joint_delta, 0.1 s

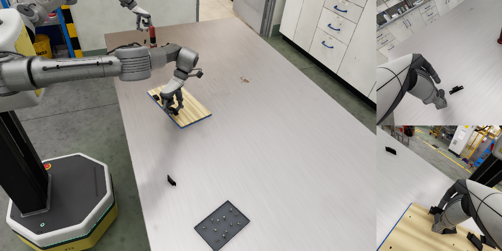R joints 89 32 -96 74 117 -104 -135, 628 -175 34, 5 -20 -98, -96 -26 0, 5, tips 17 36 121, 19 66 123, 7 49 68, -12 47 60. L joints 55 80 -61 60 126 -55 -35, 656 627 61, -6 -19 -98, -95 31 0, 7, tips 17 -34 122, 18 -68 124, 7 -47 80, -11 -44 72. Torso joints 605. Base. Camera 406 -1070 794, 22 70 -67, 95 -30 0

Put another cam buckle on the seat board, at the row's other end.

R487492500484495505504495t500508497i501492496m500499500r500500500 L500500500500500500500499t500500500i500500500m500500500r500500500 B500500500
